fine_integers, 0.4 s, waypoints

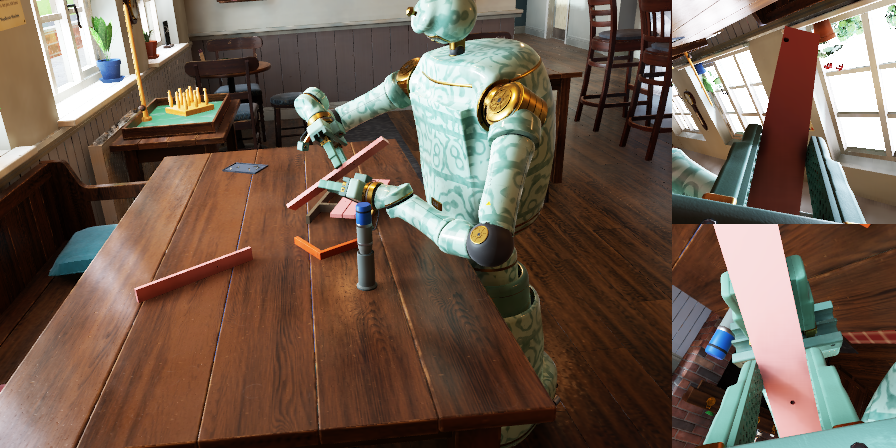R 404 -42 222, -10 78 -62, -67 -51 -53, 34. L 443 -43 173, 59 -81 2, 68 51 53, 34. Base. Camera 862 1346 683, -27 -88 -39, -94 32 -6
40400,-4190,22187,-21540,7827,5039,3391,44335,-4267,17287,10596,11388,-2978,3398,0,0,0

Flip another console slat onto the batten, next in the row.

40415,-4148,22158,-21576,7985,4968,2391,44315,-4221,17315,10567,11355,-2970,5198,22,50,-3
